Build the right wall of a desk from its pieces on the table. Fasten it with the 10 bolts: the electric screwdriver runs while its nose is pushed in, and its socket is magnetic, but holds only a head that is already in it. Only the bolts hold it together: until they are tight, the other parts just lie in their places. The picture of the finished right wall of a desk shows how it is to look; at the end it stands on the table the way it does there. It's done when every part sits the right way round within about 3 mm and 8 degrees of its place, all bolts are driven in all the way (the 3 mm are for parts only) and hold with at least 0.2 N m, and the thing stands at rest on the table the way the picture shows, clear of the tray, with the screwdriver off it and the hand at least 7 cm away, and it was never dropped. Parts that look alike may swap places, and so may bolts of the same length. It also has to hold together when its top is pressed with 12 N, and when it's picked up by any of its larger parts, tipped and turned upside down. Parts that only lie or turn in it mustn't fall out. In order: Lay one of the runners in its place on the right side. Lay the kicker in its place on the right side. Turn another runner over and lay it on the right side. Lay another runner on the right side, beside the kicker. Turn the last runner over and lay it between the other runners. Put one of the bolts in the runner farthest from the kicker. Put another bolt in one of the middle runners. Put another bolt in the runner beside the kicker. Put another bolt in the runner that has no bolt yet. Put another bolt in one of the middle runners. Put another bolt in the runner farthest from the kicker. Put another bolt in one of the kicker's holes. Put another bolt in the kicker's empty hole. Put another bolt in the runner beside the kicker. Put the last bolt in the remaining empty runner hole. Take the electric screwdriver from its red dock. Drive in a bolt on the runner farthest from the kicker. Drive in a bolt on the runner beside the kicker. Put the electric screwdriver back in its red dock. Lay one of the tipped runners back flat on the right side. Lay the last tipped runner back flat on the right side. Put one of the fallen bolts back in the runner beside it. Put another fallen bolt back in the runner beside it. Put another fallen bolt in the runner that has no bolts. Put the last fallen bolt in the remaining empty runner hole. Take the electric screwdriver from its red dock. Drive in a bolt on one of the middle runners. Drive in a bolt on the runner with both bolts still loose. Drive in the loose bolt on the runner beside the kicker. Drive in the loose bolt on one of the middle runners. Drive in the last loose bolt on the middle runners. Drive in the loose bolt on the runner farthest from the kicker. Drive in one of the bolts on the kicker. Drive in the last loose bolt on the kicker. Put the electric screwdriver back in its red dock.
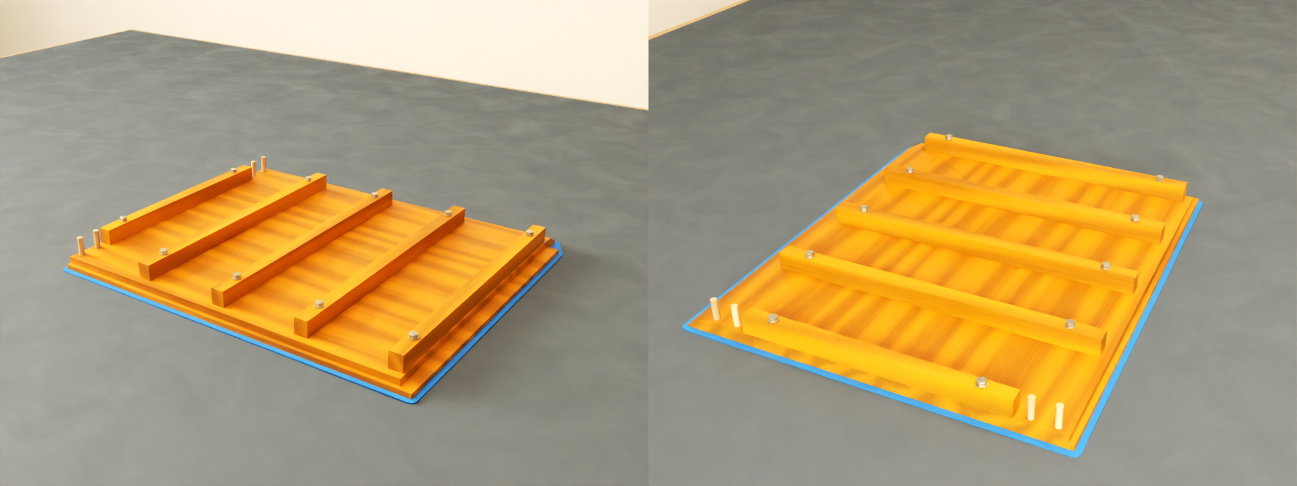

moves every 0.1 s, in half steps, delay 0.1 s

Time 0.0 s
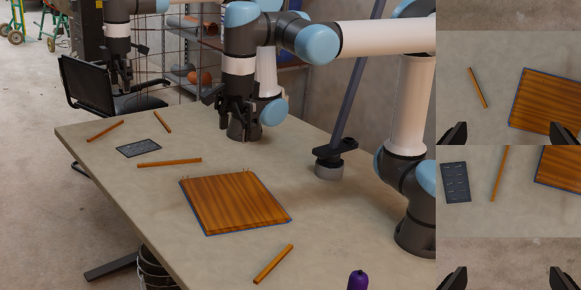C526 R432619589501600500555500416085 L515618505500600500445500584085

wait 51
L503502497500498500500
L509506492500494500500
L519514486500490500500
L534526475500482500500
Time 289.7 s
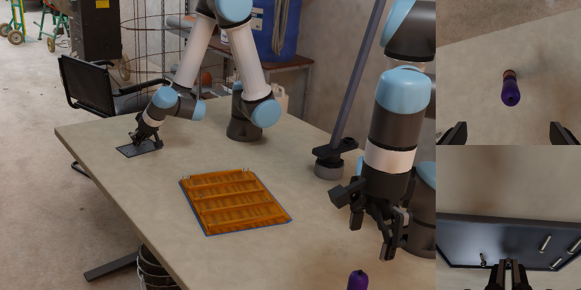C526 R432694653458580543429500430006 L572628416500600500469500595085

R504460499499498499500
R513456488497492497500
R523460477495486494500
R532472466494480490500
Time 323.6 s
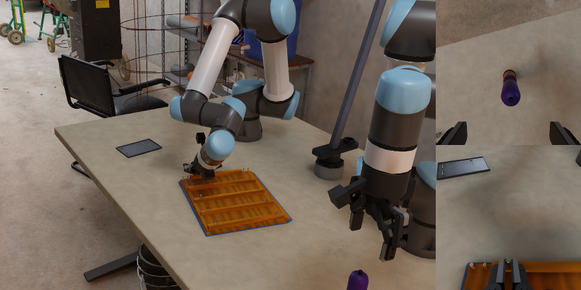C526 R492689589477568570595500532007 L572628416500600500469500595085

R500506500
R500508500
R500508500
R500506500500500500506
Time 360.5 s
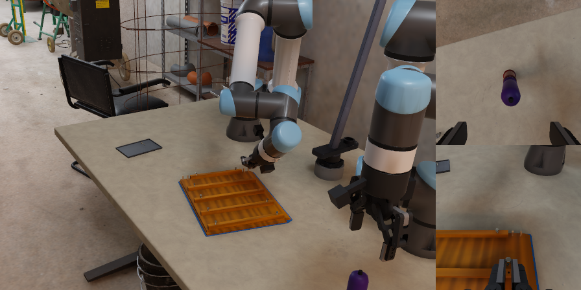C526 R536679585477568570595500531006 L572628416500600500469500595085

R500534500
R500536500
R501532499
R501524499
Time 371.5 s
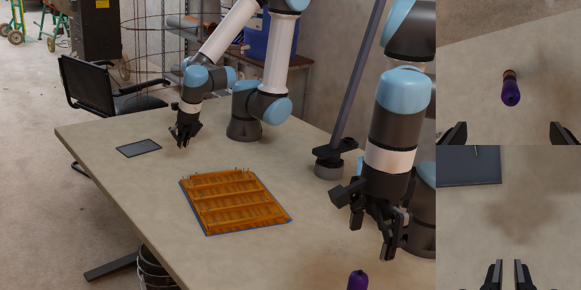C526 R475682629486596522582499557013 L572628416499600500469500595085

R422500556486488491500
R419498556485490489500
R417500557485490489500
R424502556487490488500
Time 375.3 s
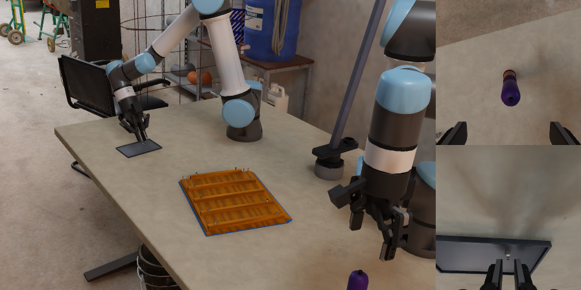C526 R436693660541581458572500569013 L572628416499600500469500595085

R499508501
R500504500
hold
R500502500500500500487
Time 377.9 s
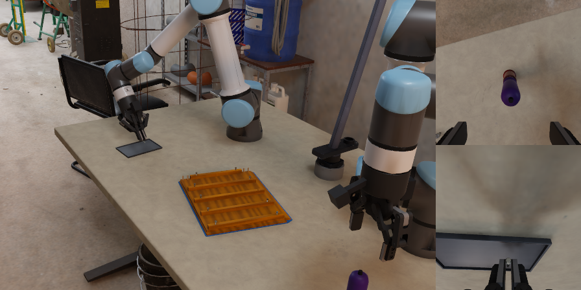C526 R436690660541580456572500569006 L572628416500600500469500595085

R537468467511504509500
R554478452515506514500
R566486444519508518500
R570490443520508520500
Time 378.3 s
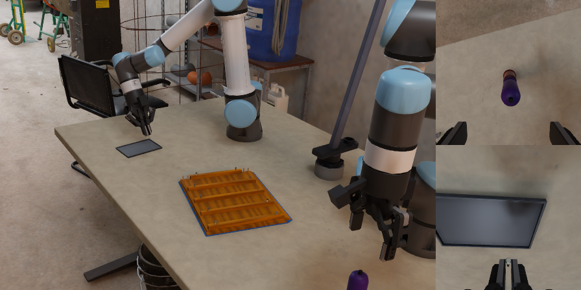C526 R444683653535586462574500567006 L572628416500600500469500595085

R572490439522508518500
R570492435522508518500 L500500500
R569492433522508518500
R570490435522510518500
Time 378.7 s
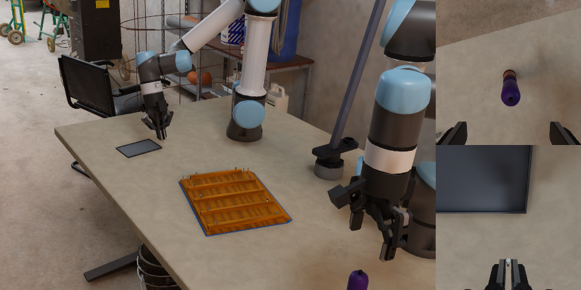C526 R459681639520595476578500562006 L572628416500600500469500595085

R569490439520510517500
R569492439522508515500
R572492436522508515500
R573492438522508515500
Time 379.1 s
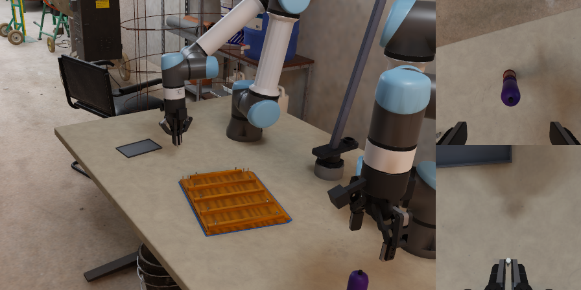C526 R474680626506600492583500556006 L572629416500600500469500595085

R573492438523508514500
R570492438522510513500
R570492438522510513500
R572490439523508511500
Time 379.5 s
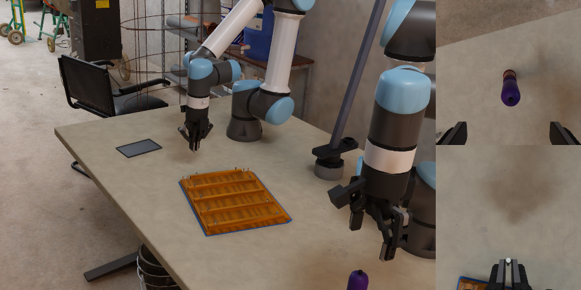C526 R490678612494599510586500551006 L572628416500600500469500595085

R572492439523508511500
R573494438525508513500
R572496439525510510500
R573494438525510510500
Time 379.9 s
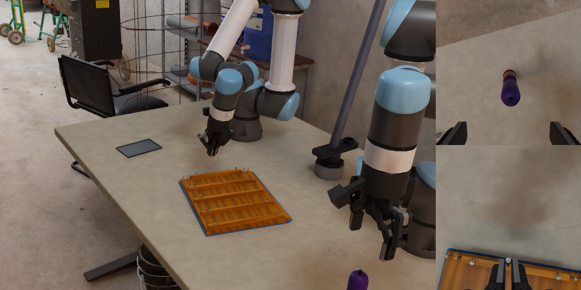C526 R505676599484594529589501546006 L572628416500600500469500595085

R573494438526510509500
R576496435528510510500
R576496435528510510500
R575496436526510509500
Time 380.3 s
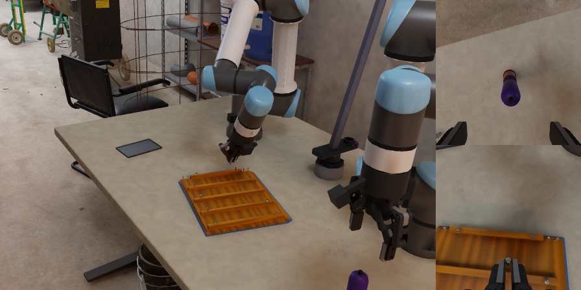C526 R521674585479585548592501539006 L572628416500600500469500595085

R569498442527510506500
R561504448524510506500
R551512458521508506500
R534520472515506502500
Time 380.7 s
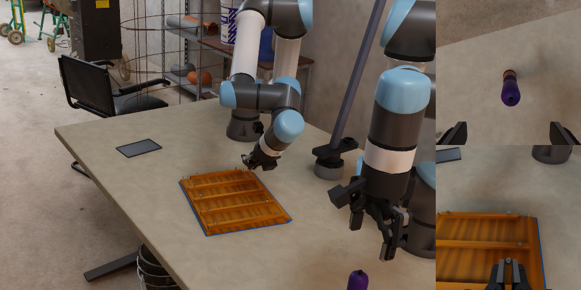C526 R537674571476573564594501534006 L572629416500600500469500595085

R518524484511504501500
R505520493
R499514499
hold
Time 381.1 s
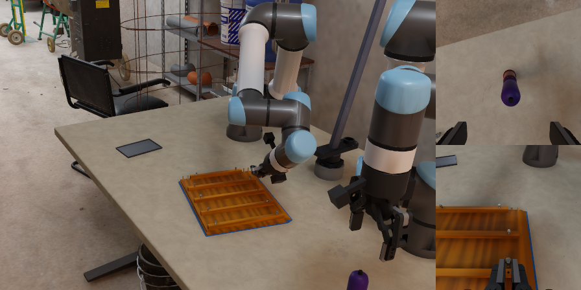C526 R542678567477567570595500532006 L572629416500600500469500595085

hold
hold
hold
hold
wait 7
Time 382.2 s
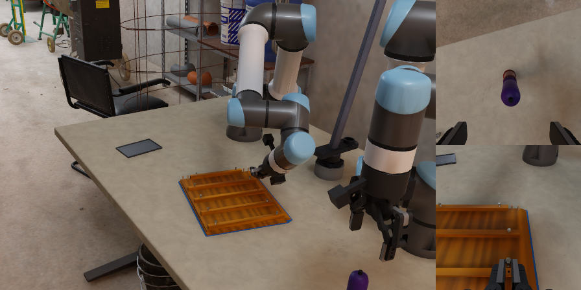C526 R542678567477568570595500531006 L572629416500600500469500595085

hold
R500504500
R500512500
R501522501
R503532500
R503536500
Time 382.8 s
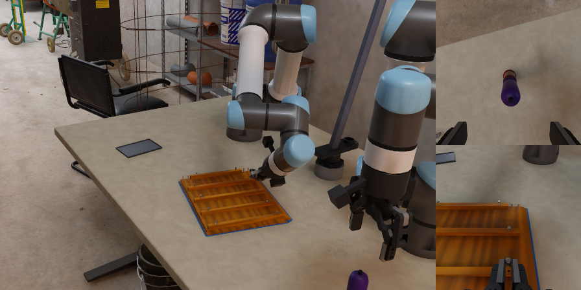C526 R542681567477567570595500531006 L572628416500600500469500595085

R501532501
R500524500
R499514499
R499508499
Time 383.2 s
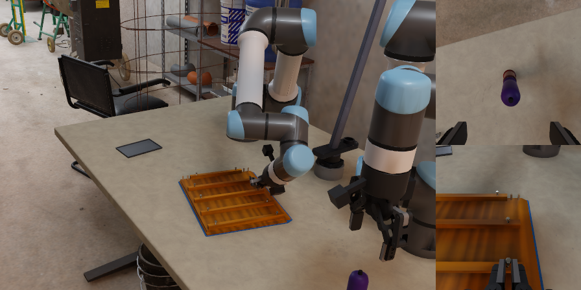C526 R542688567477567570595500531006 L572628416500600500469500595085

hold
hold
R500504500497500500500
hold
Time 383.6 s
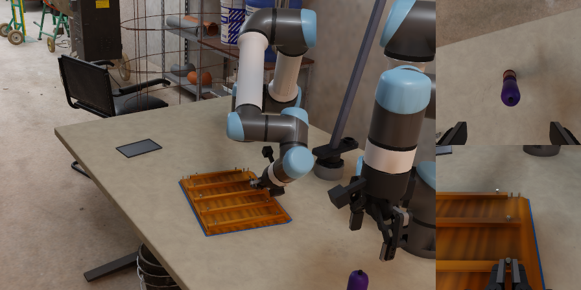C526 R542688567477567570595500531006 L572628416500600500469500595085

hold
hold
hold
R500500500
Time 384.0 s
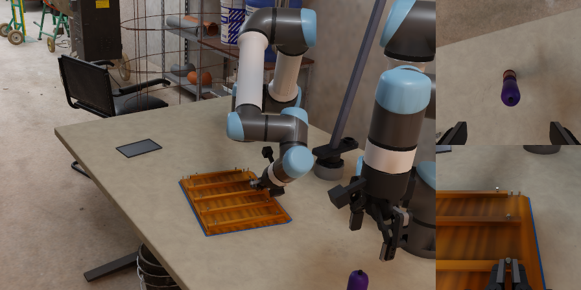C526 R542689567477568570595500531006 L572629416500600500469500595085

R500504500
R500506500
R500508500
R500506500500500500515
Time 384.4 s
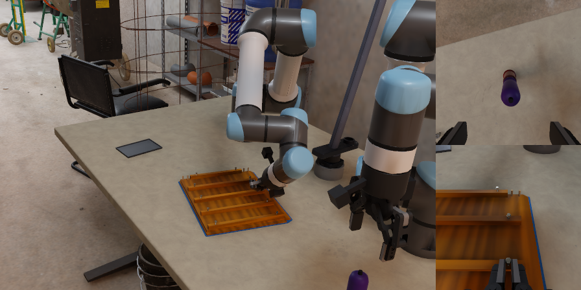C526 R542690567477568570595500531006 L572629416500600500469500595085

R500504500500500500507
hold
hold
hold
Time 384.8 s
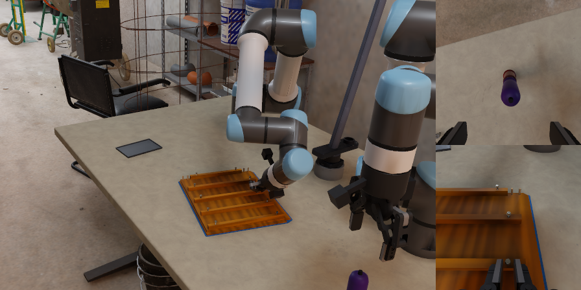C526 R542690567477568570595500531014 L572629416500600500469500595085

hold
hold
hold
hold
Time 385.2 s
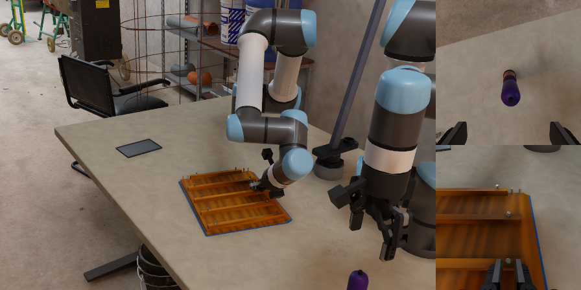C526 R542690567477568570595500531013 L572629416500600500469500595085

hold
hold
hold
hold
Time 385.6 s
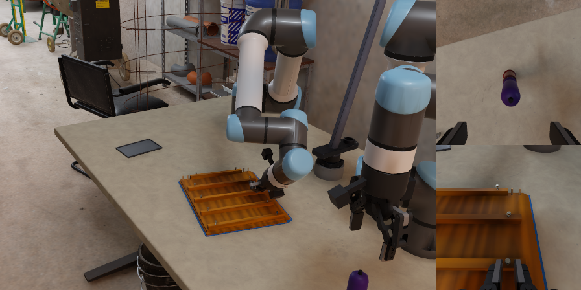C526 R542690567477568570595500531013 L572629416500600500469500595085

hold
hold
hold
hold
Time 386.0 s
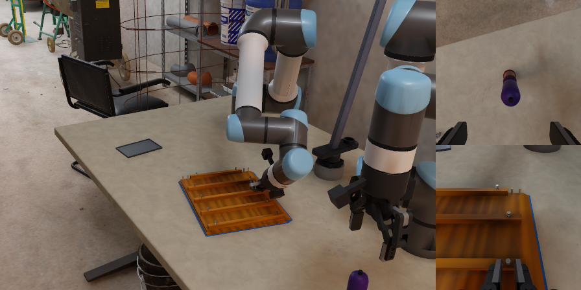C526 R542690567477568570595500531013 L572629416500600500469500595085

hold
hold
hold
hold
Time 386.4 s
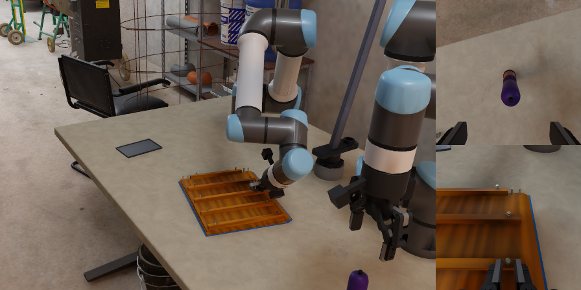C526 R542690567477568570595500531013 L572629416500600500469500595085

hold
hold
hold
hold
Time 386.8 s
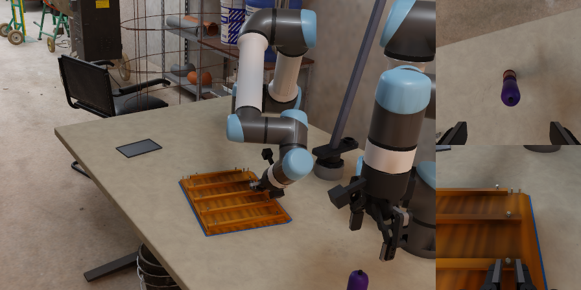C526 R542690567477568570595500531013 L572629416500600500469500595085

hold
hold
hold
hold
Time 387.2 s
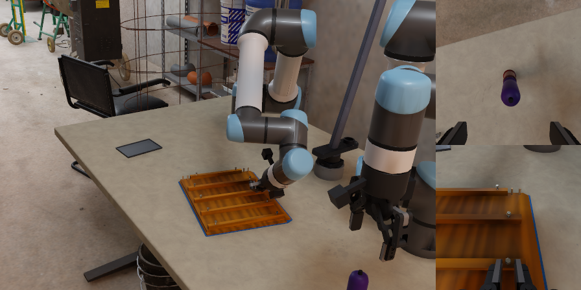C526 R542690567477568570595500531013 L572629416500600500469500595085

hold
hold
hold
hold
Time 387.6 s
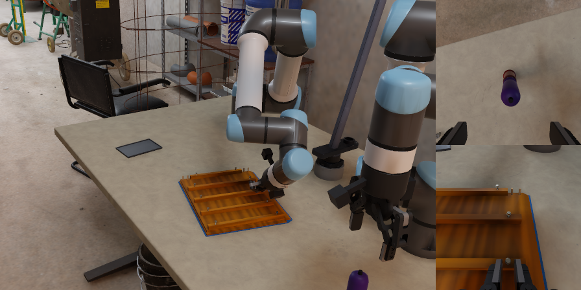C526 R542690567477568570595500531013 L572629416500600500469500595085

hold
hold
hold
hold
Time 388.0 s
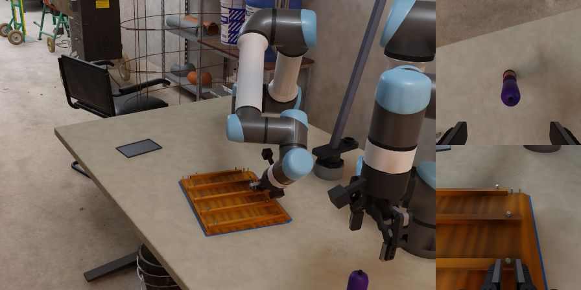C526 R542690567477568570595500531013 L572629416500600500469500595085

hold
hold
hold
hold
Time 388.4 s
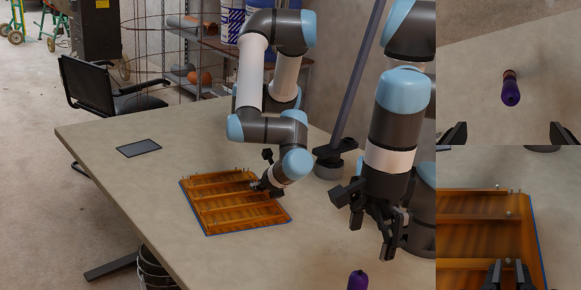C526 R542690567477568570595500531013 L572629416500600500469500595085

hold
hold
hold
hold
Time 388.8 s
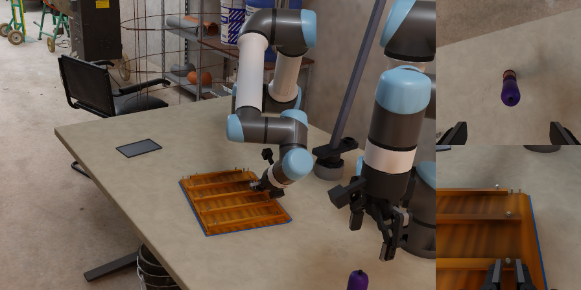C526 R542690567477568570595500531013 L572629416500600500469500595085

hold
hold
hold
hold
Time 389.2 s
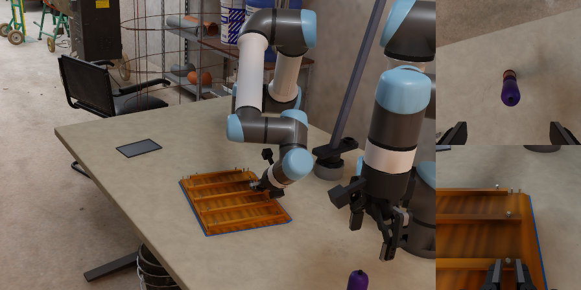C526 R542690567477568570595500531013 L572629416500600500469500595085

hold
hold
hold
hold
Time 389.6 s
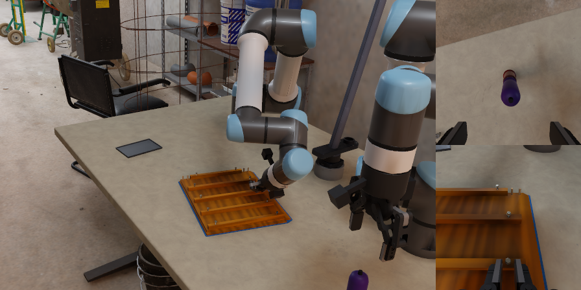C526 R542690567477568570595500531013 L572629416500600500469500595085

hold
hold
hold
hold
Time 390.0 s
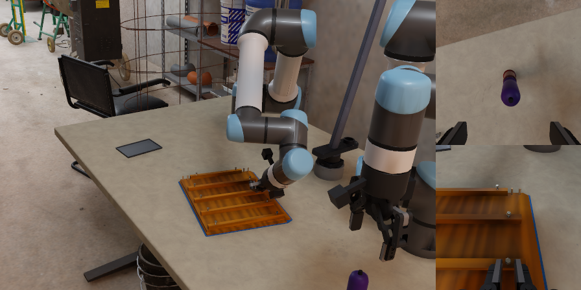C526 R542690567477568570595500531013 L572629416500600500469500595085

hold
hold
hold
hold
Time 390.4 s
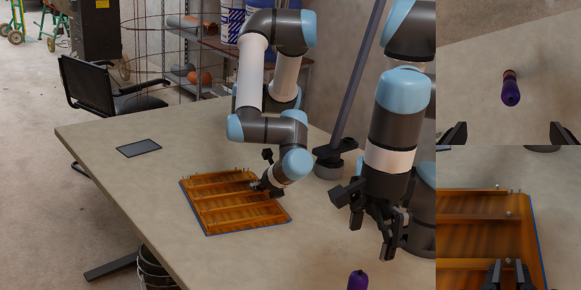C526 R542690567477568570595500531013 L572629416500600500469500595085

hold
hold
hold
hold
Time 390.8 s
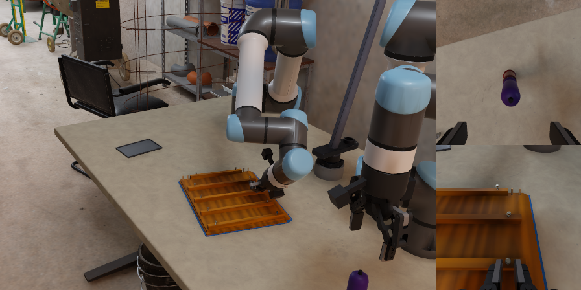C526 R542690567477568570595500531013 L572629416500600500469500595085

hold
hold
hold
hold
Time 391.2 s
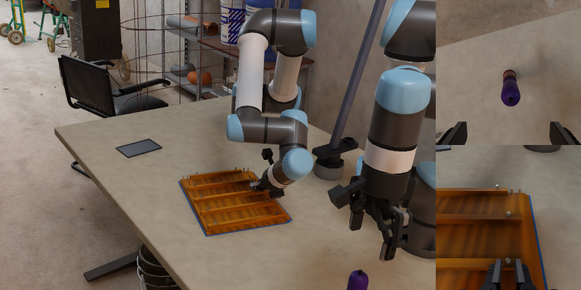C526 R542690567477568570595500531013 L572629416500600500469500595085

hold
hold
hold
hold
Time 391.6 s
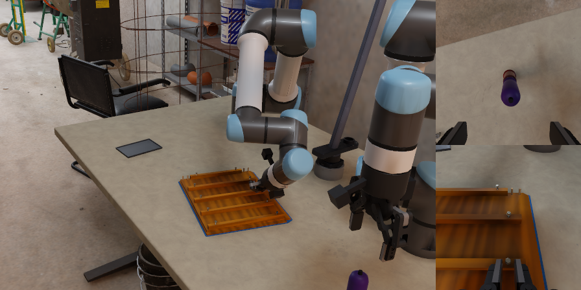C526 R542690567477568570595500531013 L572629416500600500469500595085

hold
hold
hold
hold
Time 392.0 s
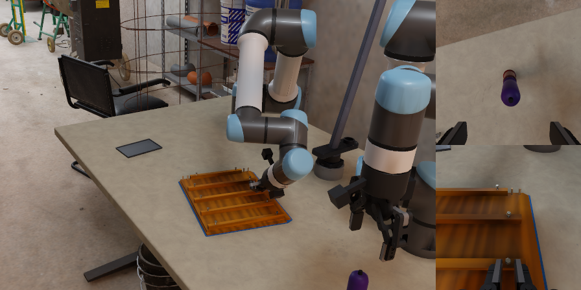C526 R542690567477568570595500531013 L572629416500600500469500595085

hold
hold
hold
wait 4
R500496500 L500504500501500499497
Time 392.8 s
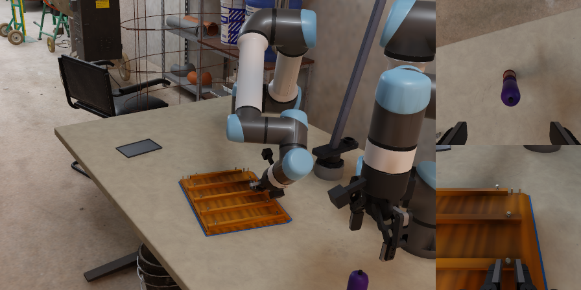C526 R542690567477568570595500531013 L572629416500600500469500595085

R501490499 L499510501
R500478497 L497522500500500500488
R499464499 L499536501
R490456506496500498505 L498550504500500500494
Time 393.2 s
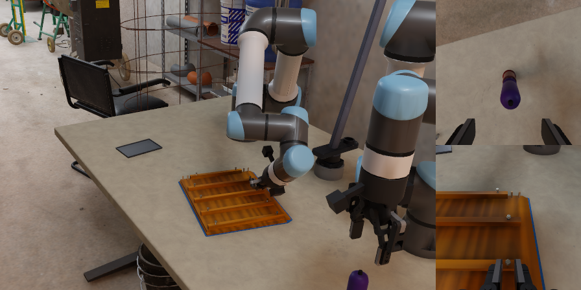C526 R542687567477568570595500531013 L572632416500600500469500595073

R480458520492500497500 L498558504
R466464540488500495509 L499560501500500500497
R455474558481500493500 L499556501
R445480570476500492508 L499550501499500501497
